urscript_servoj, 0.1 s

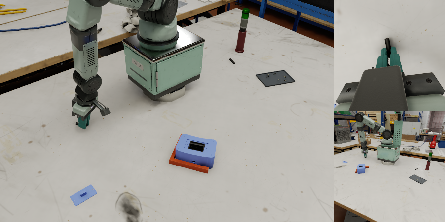R joints 66 56 -15 129 11 -8 64, 9 -394 22, -22 -13 -97, -51 86 0, 9. Camera 875 -688 816, -59 48 -65, 63 78 0
servoj([1.1567, 0.9726, -0.2646, 2.2463, 0.1875, -0.1340, 1.1085])
rq_move(231)

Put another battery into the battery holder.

servoj([1.1320, 0.8892, -0.2846, 2.2807, 0.1611, -0.0931, 1.0726])
rq_move(255)
